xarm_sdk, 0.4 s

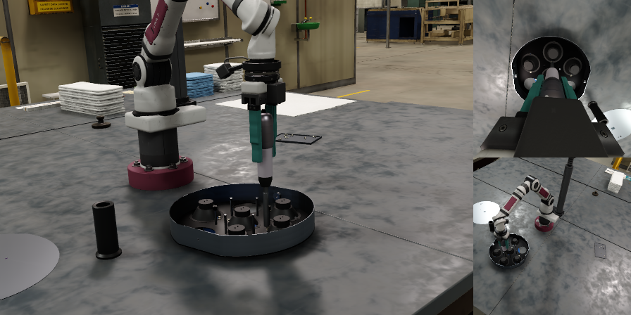R 454 -57 165, 0 -1 -100, 21 -98 1, 35. Camera 1169 -741 435, -73 63 -27, 66 75 -5
arm.set_servo_cartesian([454.0, -57.4, 165.2, 179.6, 0.2, 11.9])
arm.set_gripper_position(375)

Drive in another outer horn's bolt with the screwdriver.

arm.set_servo_cartesian([454.0, -57.5, 162.8, 179.6, 0.2, 11.8])
arm.set_gripper_position(0)
